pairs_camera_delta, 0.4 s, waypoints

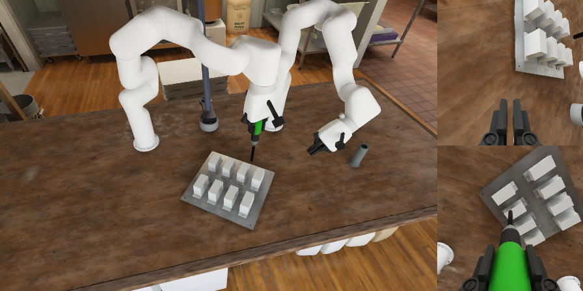R 132 -68 846, 1 71 71, -86 37 -36, 34. L 395 17 1019, -72 63 29, -69 -69 -24, 6. Camera 1624, 0 -70 -71

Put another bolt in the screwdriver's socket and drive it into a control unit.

R: position x=-38 y=-34 z=+31 rotation rx=+0.0 ry=-13.6 rz=-13.9 grip=-34 | L: position x=+54 y=-32 z=+29 rotation rx=+18.1 ry=-10.3 rz=-14.4 grip=+2
